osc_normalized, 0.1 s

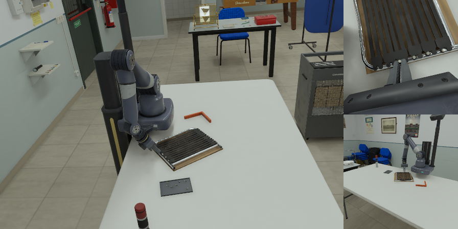R 106 -237 37, 43 30 -85, 57 -82 0, 6. Base. Camera 399 -1564 986, -13 87 -48, 99 9 -10

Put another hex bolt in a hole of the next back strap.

[-0.003, 0.001, -0.004, 0.000, 0.000, 0.000, 1.00, 0.000, 0.000, 0.000]
